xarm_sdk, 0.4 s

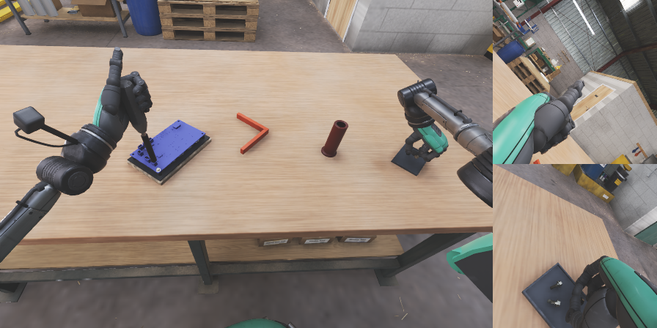R 422 -684 18, 0 0 -100, -72 -69 0, 0, tips 18 40 105, 19 54 107, 6 45 63, -10 43 56, -22 42 51. L 571 2 274, 18 -97 15, -97 -20 -15, 0, tips 67 -95 80, 22 -42 78, 5 -37 74, -11 -36 71, -29 -44 75. Base. Head -18 42. Camera 139 -26 517, 61 -23 -76, -31 -95 4
right.set_servo_cartesian([421.7, -684.3, 17.6, 179.9, 0.2, -46.3])
right.set_gripper_position(0)
right.move_thumb(17.8, 39.8, 105.5)
right.move_index(19.2, 53.9, 107.1)
right.move_middle(6.4, 44.7, 63.2)
right.move_ring(-10.0, 43.2, 56.1)
right.move_little(-21.9, 41.8, 50.6)
left.set_servo_cartesian([570.8, 1.8, 273.6, -44.0, -77.7, 144.9])
left.set_gripper_position(0)
left.move_thumb(66.7, -94.8, 79.5)
left.move_index(21.9, -41.8, 77.8)
left.move_middle(5.0, -37.2, 73.6)
left.move_ring(-11.3, -35.7, 71.5)
left.move_little(-28.7, -44.5, 74.8)
base.move(0.0, 0.0, 0.0)
head.move(-18.1, 41.9)

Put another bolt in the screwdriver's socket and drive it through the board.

right.set_servo_cartesian([422.0, -684.1, 20.4, 180.0, 0.3, -46.4])
right.move_thumb(20.8, 52.8, 98.5)
right.move_index(21.8, 41.0, 98.1)
right.move_middle(6.3, 44.7, 63.8)
right.move_ring(-10.1, 43.3, 55.9)
right.move_little(-21.7, 41.8, 50.5)
left.set_servo_cartesian([570.9, 1.7, 273.8, -45.1, -77.9, 146.0])
left.set_gripper_position(2)
left.move_thumb(64.8, -95.2, 79.9)
left.move_index(21.8, -41.7, 74.6)
left.move_middle(4.7, -39.0, 69.6)
left.move_ring(-11.3, -36.8, 67.5)
left.move_little(-28.8, -44.3, 73.4)
